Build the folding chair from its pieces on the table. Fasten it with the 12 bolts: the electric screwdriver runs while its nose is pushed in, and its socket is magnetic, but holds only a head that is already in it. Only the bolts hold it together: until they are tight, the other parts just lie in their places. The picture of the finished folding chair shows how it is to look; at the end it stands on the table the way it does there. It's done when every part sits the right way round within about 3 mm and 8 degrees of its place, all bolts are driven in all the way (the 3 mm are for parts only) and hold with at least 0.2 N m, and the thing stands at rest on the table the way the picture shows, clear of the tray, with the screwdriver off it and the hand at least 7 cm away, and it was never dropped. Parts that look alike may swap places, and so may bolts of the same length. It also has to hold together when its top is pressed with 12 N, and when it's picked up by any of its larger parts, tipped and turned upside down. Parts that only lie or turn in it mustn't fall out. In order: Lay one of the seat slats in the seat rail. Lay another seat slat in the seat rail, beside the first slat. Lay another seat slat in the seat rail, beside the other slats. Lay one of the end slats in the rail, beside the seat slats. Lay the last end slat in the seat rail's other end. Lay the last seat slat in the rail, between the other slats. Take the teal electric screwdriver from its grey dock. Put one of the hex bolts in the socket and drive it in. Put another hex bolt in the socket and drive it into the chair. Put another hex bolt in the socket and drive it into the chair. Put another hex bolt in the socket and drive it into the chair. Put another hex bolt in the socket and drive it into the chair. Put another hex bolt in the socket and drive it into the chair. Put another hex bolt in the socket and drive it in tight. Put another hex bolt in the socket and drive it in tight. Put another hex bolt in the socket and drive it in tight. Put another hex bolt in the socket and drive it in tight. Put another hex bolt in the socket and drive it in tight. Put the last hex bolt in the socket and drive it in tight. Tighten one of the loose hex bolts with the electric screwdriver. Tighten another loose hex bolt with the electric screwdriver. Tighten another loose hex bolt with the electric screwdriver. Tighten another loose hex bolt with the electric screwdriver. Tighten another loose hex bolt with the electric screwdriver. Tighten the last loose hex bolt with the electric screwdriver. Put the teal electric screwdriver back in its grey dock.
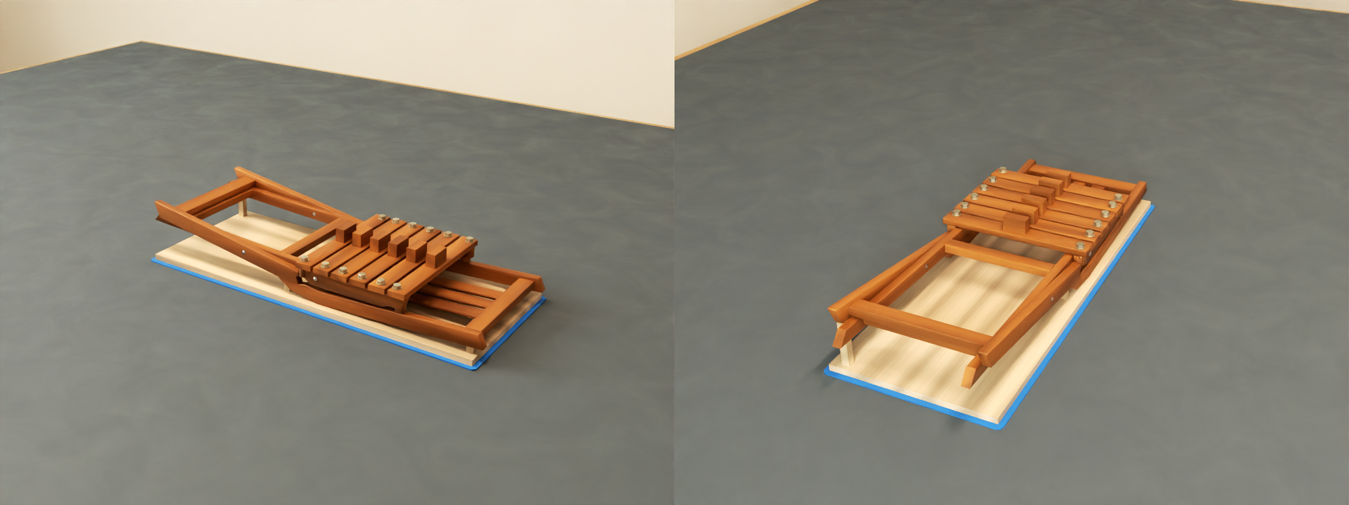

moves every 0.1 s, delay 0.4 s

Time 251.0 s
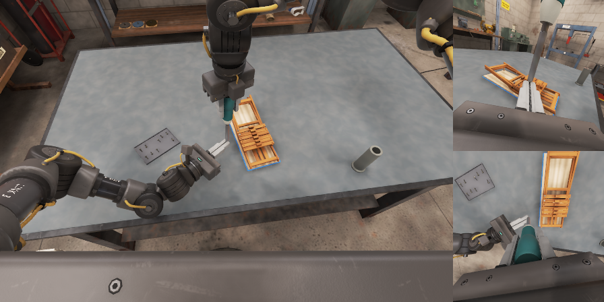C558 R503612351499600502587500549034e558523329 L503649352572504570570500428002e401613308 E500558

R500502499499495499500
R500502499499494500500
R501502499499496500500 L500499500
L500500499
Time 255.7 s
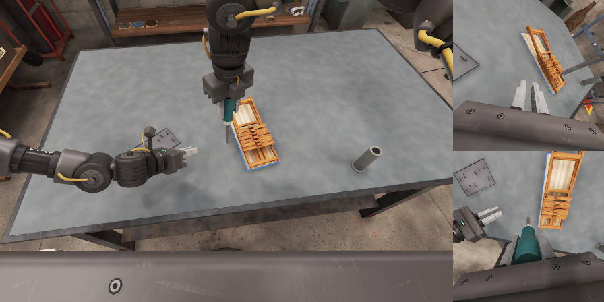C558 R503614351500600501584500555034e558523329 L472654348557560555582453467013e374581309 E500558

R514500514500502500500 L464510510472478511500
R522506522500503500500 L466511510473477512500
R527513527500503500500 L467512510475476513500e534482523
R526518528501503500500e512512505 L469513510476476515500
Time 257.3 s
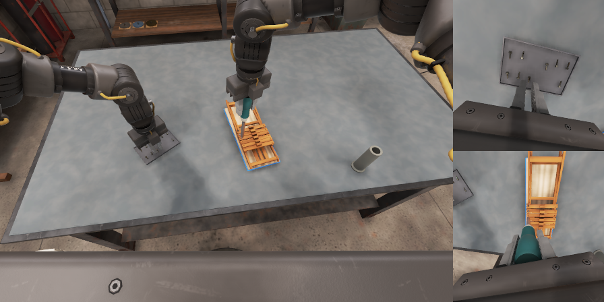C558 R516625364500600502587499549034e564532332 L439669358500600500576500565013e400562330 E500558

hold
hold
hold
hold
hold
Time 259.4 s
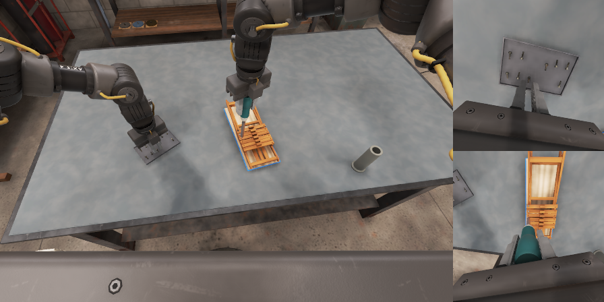C558 R516625364500600502587500549034e565532332 L439669358500600501576499565013e400562329 E500558

hold
R499500501 L500502499
R498502503 L500507499
R498503505 L500511499
R499503504 L500510499
R499502502 L500507499
R500501500 L500504499
R501500500
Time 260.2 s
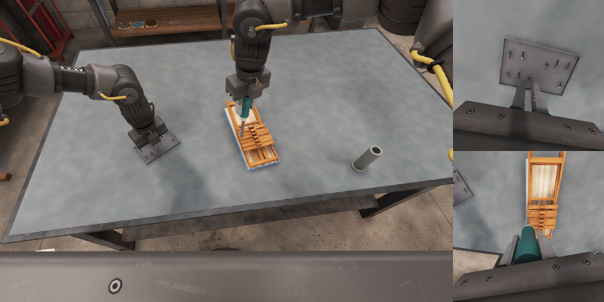C558 R516626365500600502587500549034e563533332 L439671358500600501576500565013e400563330 E500558

R501500500 L500500499
R500501500
R500501500
hold
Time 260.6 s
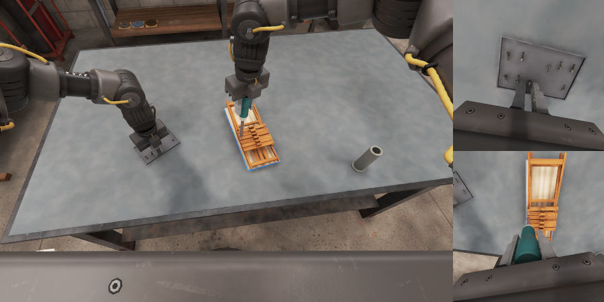C558 R516627366500600502587499549034e563533332 L439674358500600500576500565013e400565329 E500558

hold
R500501499
R499501500
hold
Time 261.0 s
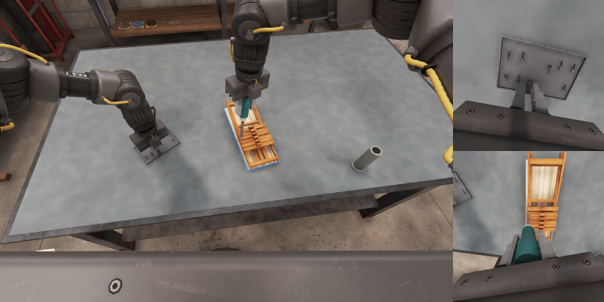C558 R516628366500600502587499549034e563534333 L439674358500600501576499565012e400565329 E500558

R499502499
hold
hold
hold
hold
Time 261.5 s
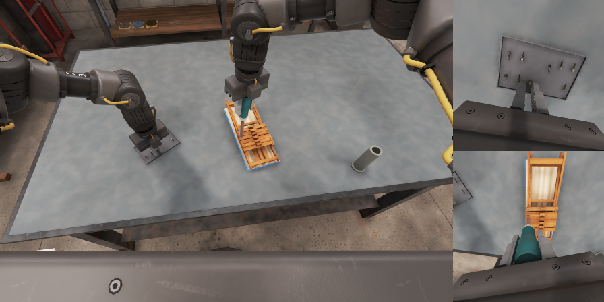C558 R516628366500600502587499549034e563534333 L439674358500600501576499565012e400565330 E500558

hold
hold
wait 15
R500500500
R500499501
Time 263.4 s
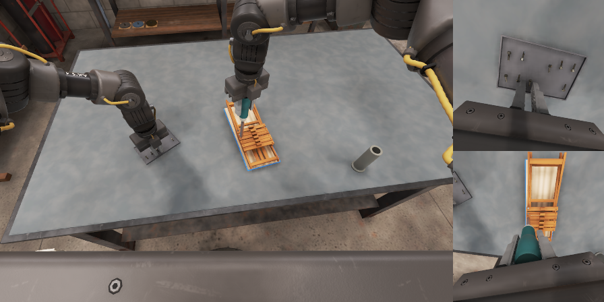C558 R516628366500600502587499549034e563534333 L438674358500600501576499565013e400565330 E500558

R500498501
R500497500
R500497499
hold
R500499499
R500500500
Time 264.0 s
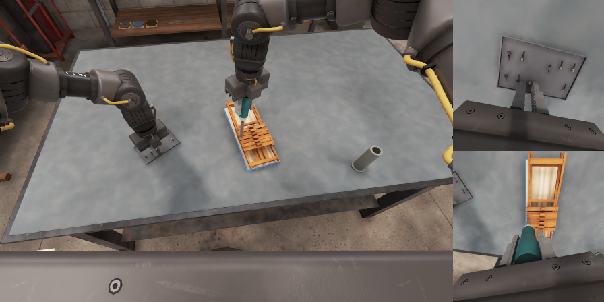C558 R516627366500600502587500549034e563534332 L438674358500600500576500565013e400565329 E500558

hold
R500501500
hold
hold
R500500500
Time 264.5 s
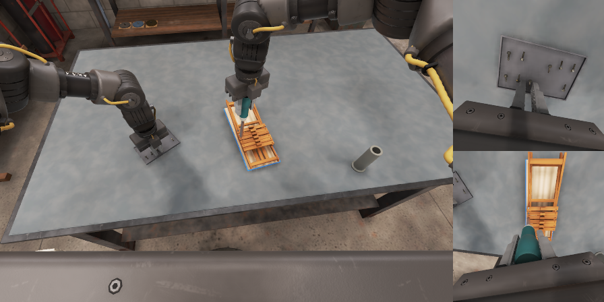C558 R516627366500600502587499549034e563533333 L438674358500600501576500565013e400565329 E500558

R501500500
hold
R501501499
hold
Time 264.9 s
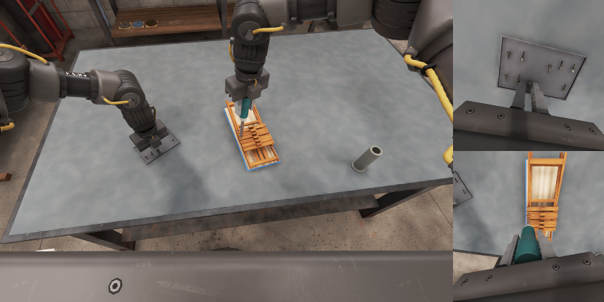C558 R516628366500600502587500549034e563534333 L438674358500600501576500565013e400565329 E500558

hold
hold
hold
hold
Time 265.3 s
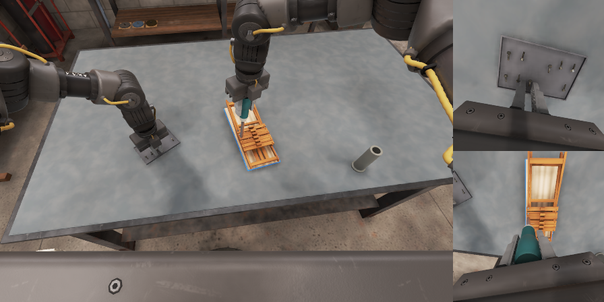C558 R516628366500600502587499549034e563534333 L438674358500600501576500565013e400565329 E500558

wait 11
R499500500
R499501500
R499501501
R500501501
R500500499
hold
R501499498
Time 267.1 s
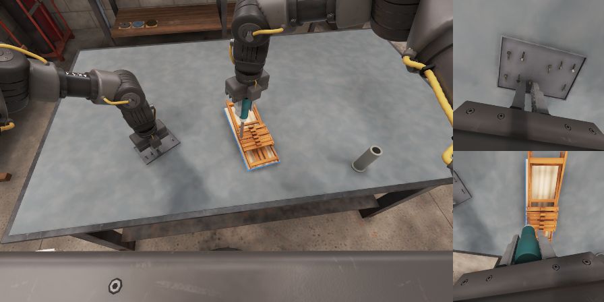C558 R516629366500600502587499549034e563535333 L438674358500600501576500565013e400565329 E500558

R501499500
hold
R499499501
R499500499
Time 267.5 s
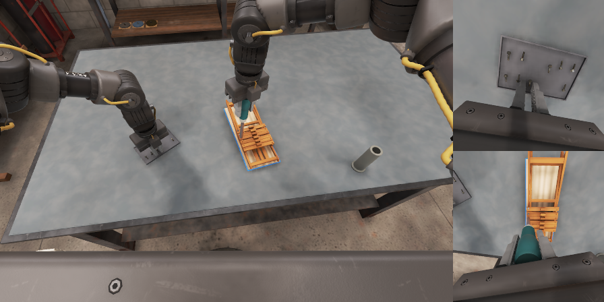C558 R516629366500600502587499549034e563535333 L438674358500600501576500565013e400565329 E500558

R500500498
R501500499
R502500501
R500500501
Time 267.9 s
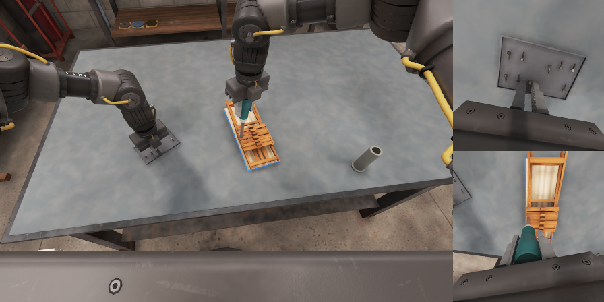C558 R516629366500600502587500549034e563535333 L438674358500600501576500565013e400565329 E500558

R499500500
hold
R500500500500500500500
R501500500
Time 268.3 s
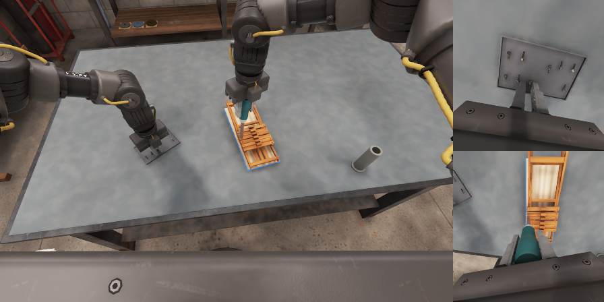C558 R516629366499600501587500549034e563535333 L438674358500600501576500565013e400565329 E500558

hold
hold
hold
hold
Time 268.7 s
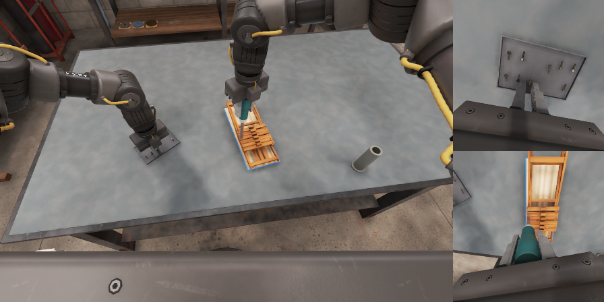C558 R516629366500600501587500549034e563535333 L439674358500600501576499565012e400565329 E500558

hold
hold
hold
hold
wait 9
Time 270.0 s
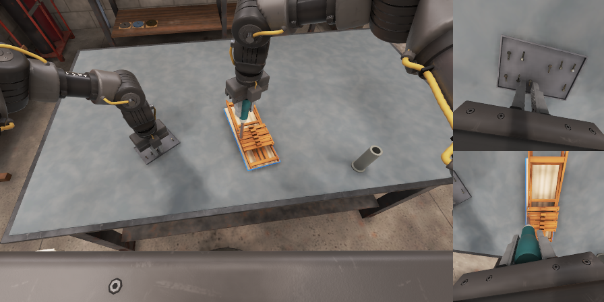C558 R516629366499600501587500549034e563535333 L439674358500600501576499565012e400565329 E500558

hold
hold
hold
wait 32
R500502500 L500501500
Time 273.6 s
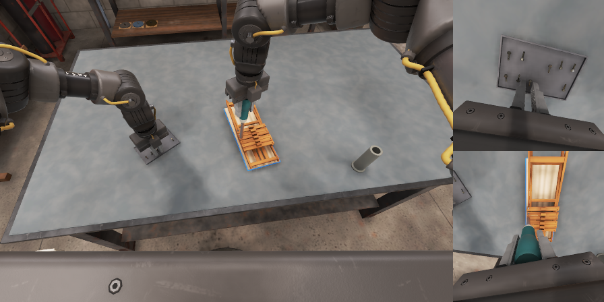C558 R516629366499600501587500549034e563535333 L439674358500600501576499565012e400565329 E500558

R500503500 L500501500500500500488
R500504500
R500505500
hold
R500504501
hold
R500504500
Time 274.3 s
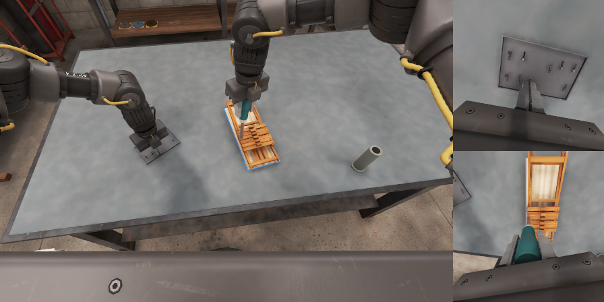C558 R516630366499600502587500549034e563536333 L438674358500600501576499565002e400565330 E500558

hold
L501500500
L500494500
L501487499501501499500
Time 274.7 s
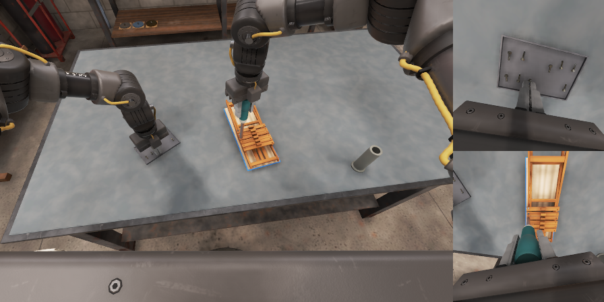C558 R516630366499600501587500549034e563536333 L438674358500600501576500565002e400565330 E500558

L510479498506508495500
R500503499 L523476496512517490500
R500504499 L535477495518524487500
L541482494522527486500
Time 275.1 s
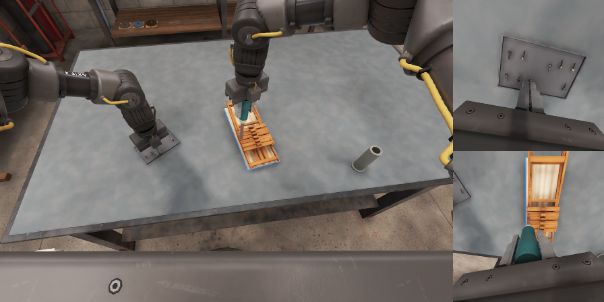C558 R516630366499600501587500549034e563536333 L439671358501600501577499564002e399563329 E500558

R500504500 L546488494525528487500
L548491495527528488500
R500501500500499500500 L550494497529527489500
R500499500500497500500 L550495498531526491500
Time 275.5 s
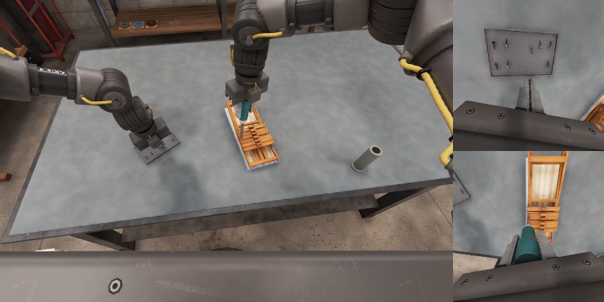C558 R516630366499600502587500549034e563536333 L450663356518596519589476538002e390560325 E500558

R500497500500496500500 L550497499533524493500e497545488
R500497500500497500500 L549498499535522494500
R500495500500498500500 L548498498536519496500
R500494500 L547497496538518497500e519561486
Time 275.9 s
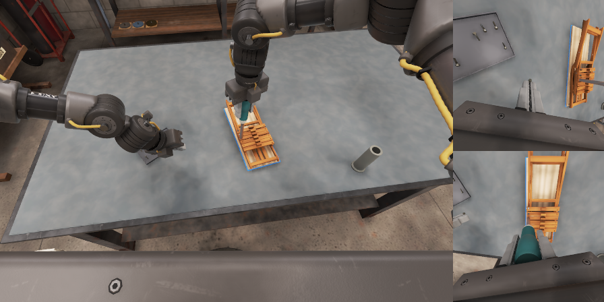C558 R516630366500600502586500550034e563535333 L469660354542581542590457492002e385570321 E500558

L545495497539515498500
L542495498540513499500
L534494499536509500500
L526493499531506500500e529536490
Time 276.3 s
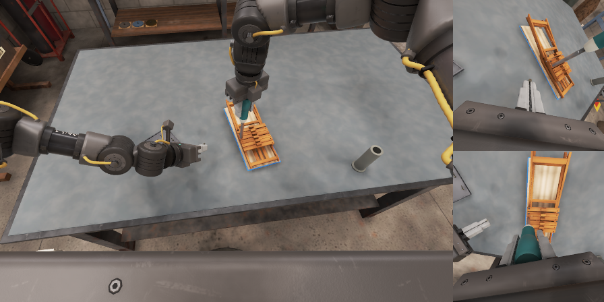C558 R516629366500600501585500553034e563534332 L488658353560554559579466450002e388590316 E500558

L515492499520503500500
R500499499 L507493498
L502495498
L501497498
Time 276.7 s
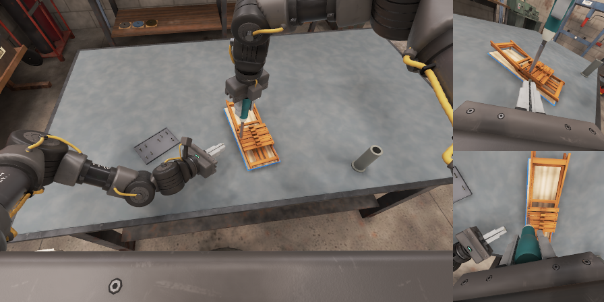C558 R516628366500600501585500553034e563534332 L501656352570523568571495429002e399608311 E500558

hold
hold
hold
hold
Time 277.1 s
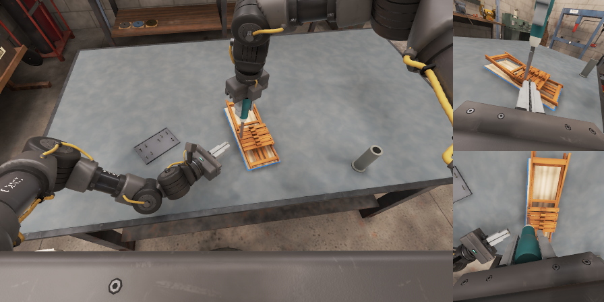C558 R516628366500600501585500553034e563534333 L503654352570518569570500429002e401610311 E500558

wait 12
R500498500
R500489500
R499477500500501500500
R493463494
R485455484500502500500
R477460474500502500500
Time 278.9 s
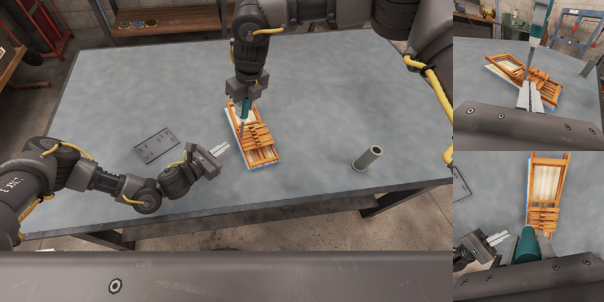C558 R516627366500600501585500553034e563533332 L503654352570518569570500428002e401609311 E500558

R473472467
R476487470499502500500e487488495
R482496478
R490504487
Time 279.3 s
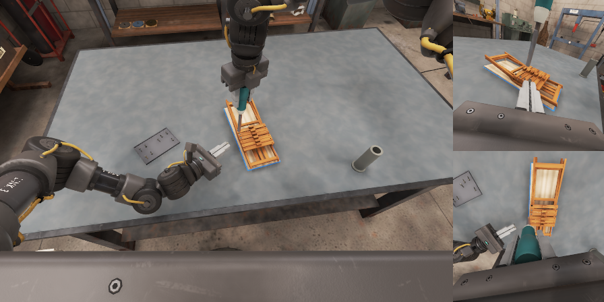C558 R511612361499600502586500551034e562524330 L503654352570518569570500428002e401609311 E500558

R496508494500501500500
R500507498
hold
R500500499
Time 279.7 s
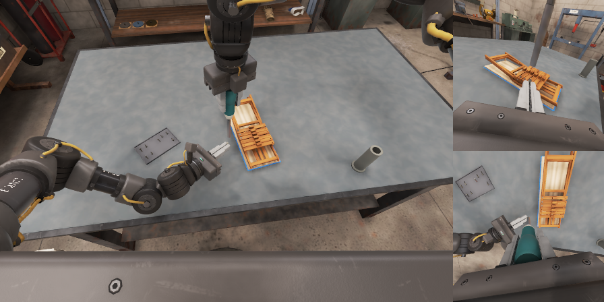C558 R503610352499600501587500549034e558521329 L503654352570518569570500428002e401610311 E500558

hold
hold
hold
hold
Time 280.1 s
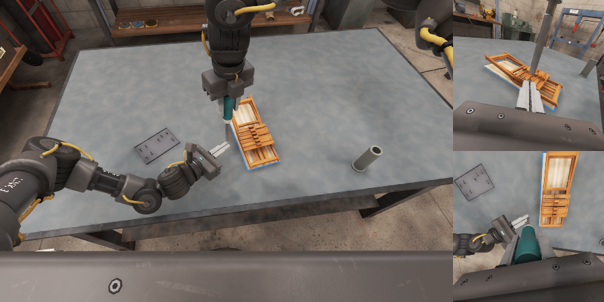C558 R503612351499600501587500549034e558522329 L503654352570518569570500428002e401610311 E500558

R500499500
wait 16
L500499500
L500495500
L499492500
L499491500
L499493500
L499494501
L499496501
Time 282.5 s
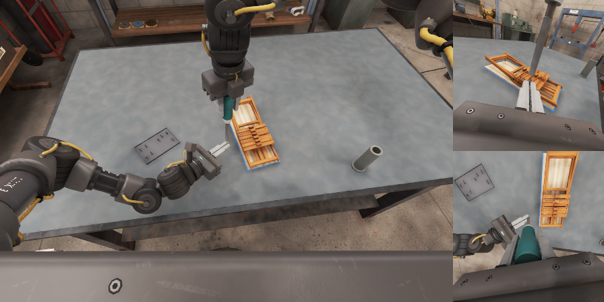C558 R503612351499600501587500549034e557523329 L503652352570518569570500428002e401609311 E500558

L500497499
hold
L501499500
hold
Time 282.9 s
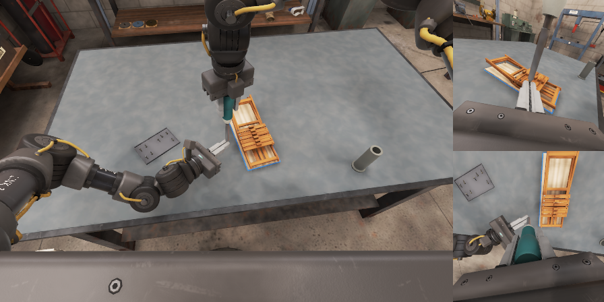C558 R503612351499600501587500549034e557523329 L503650352570518569570500428002e400608312 E500558

L499499500
L498498498
L500498500
hold
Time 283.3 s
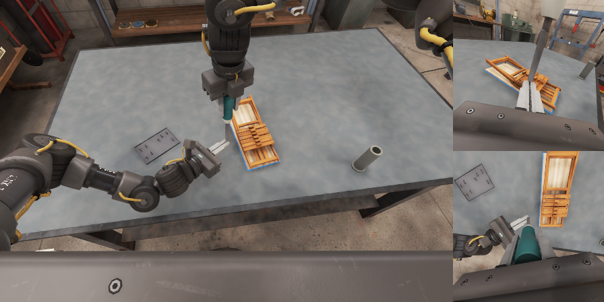C558 R503612351500600501587500549034e557522329 L503650352570518569570500428002e400607312 E500558

L500498501
L497498499
L499498499
L501498499
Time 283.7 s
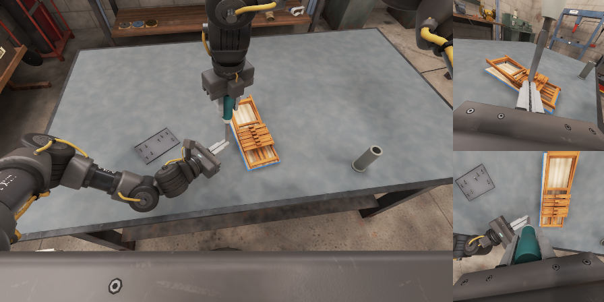C558 R503612351499600501587500549034e558522329 L503650352570518569570500428002e400607312 E500558

hold
hold
hold
hold
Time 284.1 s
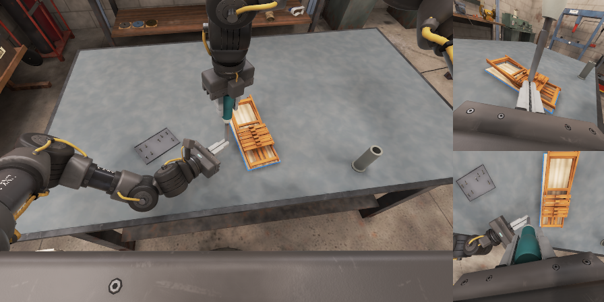C558 R503612351499600501587501549034e558522329 L502649352570518569570500428002e399607312 E500558

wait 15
L500498500501500498500
L501496500504500496500
L501494500507500493500
L501493500509500492500
R500502499 L500494500508500492500
hold
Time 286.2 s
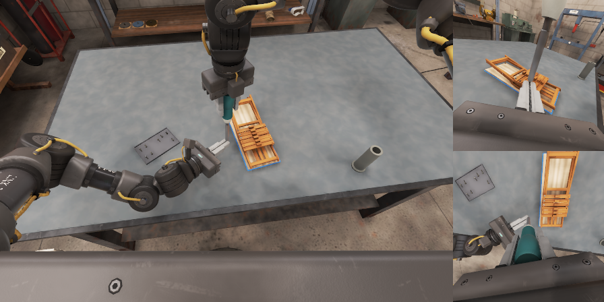C558 R503611351499600501587500549034e558522329 L502649352571517569570500428002e400608311 E500558

L500497500503500497500
L501499500
R500502499500499500500 L501501500
R500502499500497500500
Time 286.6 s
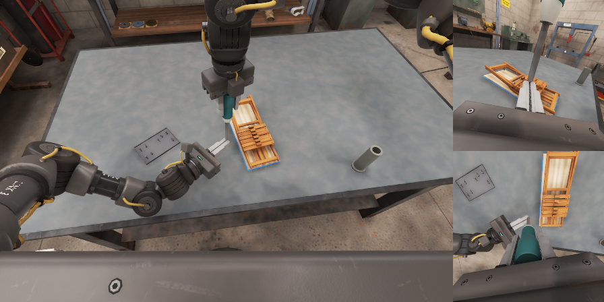C558 R503611351499600501587500549034e558522329 L503648352572506570570500428002e401612309 E500558

R500502500500495500500
R500501500500494500500
R500501500500495500500 L500499500
R500501499 L499500500
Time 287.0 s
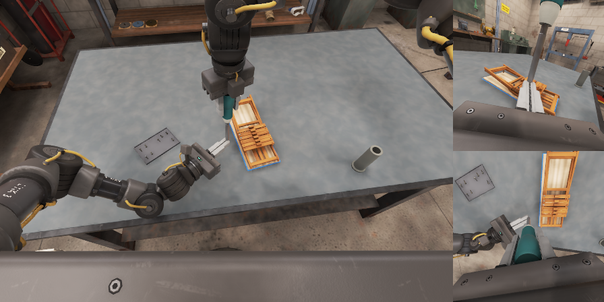C558 R503611351499600501587500549034e558522329 L503648352572502570570500428002e402614308 E500558

L499501499
hold
hold
L500500500
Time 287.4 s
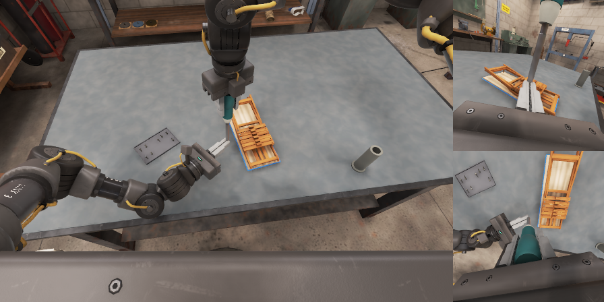C558 R503611351499600501584500555034e557522329 L503648352572502570570500428002e402614308 E500558

hold
hold
hold
hold
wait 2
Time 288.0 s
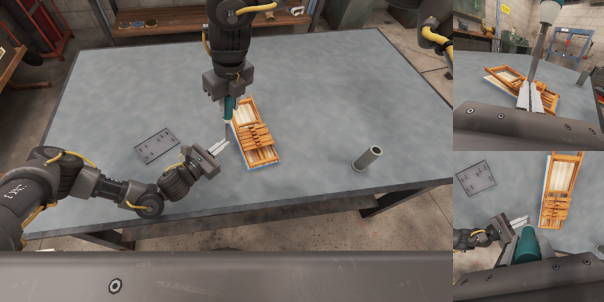C558 R503612351499600501583500555034e558522329 L503649352572502570570500428002e402614308 E500558

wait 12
L500500500500500500514
L500500500500500500508e502498502
hold
hold
L499500498
L495499494
L490499489499500500500
L480500485496500500500
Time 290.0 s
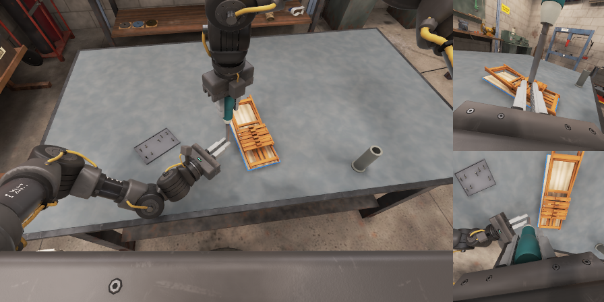C558 R503612351500600501583500555034e557522329 L503649352572502570570500428010e402613308 E500558

L472502485491499499506e469493487
L465503492481498499500
L464505499471497498500
L464505507465495499497
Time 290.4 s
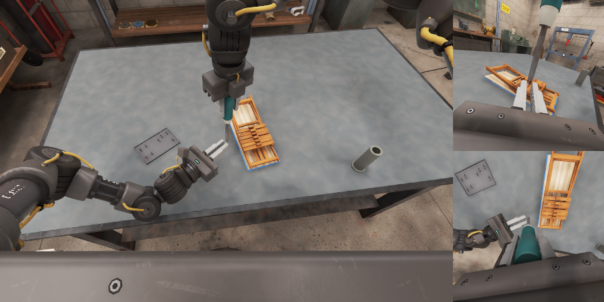C558 R503612351499600501583500555034e557522329 L500649349572503570570499428010e400613307 E500558

L466506509463492499500
L467506512463490500500
L466507512464488501500
L466507514465486502500
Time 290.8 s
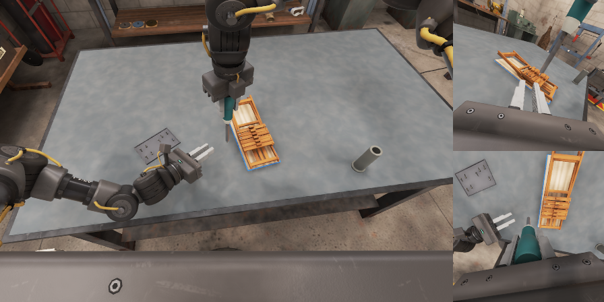C558 R503612351499600501583500555034e558522329 L487650347570522568572478434016e387606305 E500558

L467508514466483503500
L467508517467481504500e509448523
R502499501 L466509517467480506500
R506498503500501500500 L465509518468478507500
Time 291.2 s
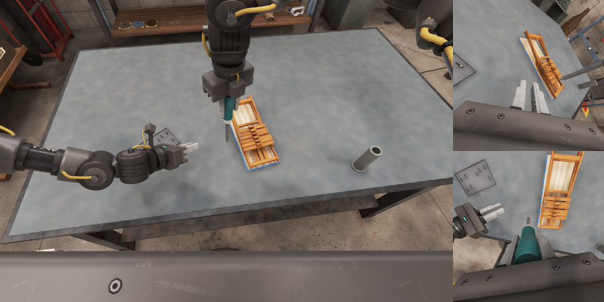C558 R503612351499600501583500555034e557522329 L474653352561553559579452462013e376586309 E500558

R511498506500502500500 L465509518470477508500
R520504512500503500500 L467509519472475510500
R527512517500503500500 L469511518473474511500
R531520519500503500500 L470512515474473513500
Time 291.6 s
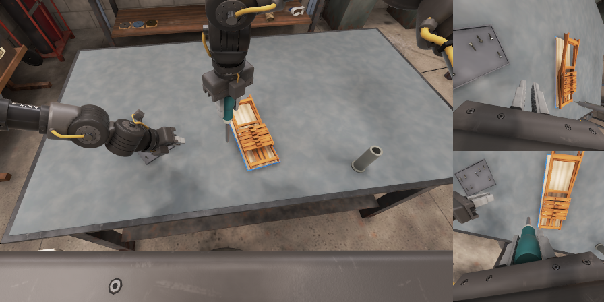C558 R503612351499600501583500555034e558522329 L461656358544578543586449505013e378567316 E500558

R529523518500503500500 L471513513476473514500
R519522512500503500500 L475515510481476514500
R509519507 L481518508485480512500
R502513502 L490517505491488508500
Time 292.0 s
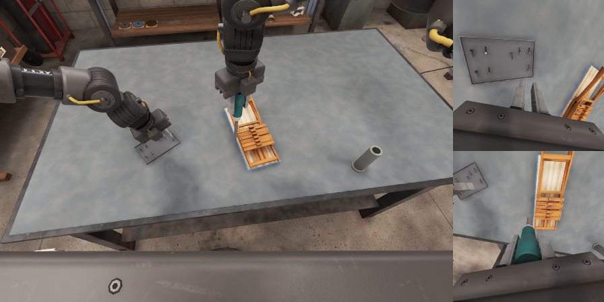C558 R513616357499600501586500552034e565525330 L447661366519596519580474554013e391558325 E500558

R500508501 L496514503
R500503500500501500500 L500509501
R499501499
L501501499
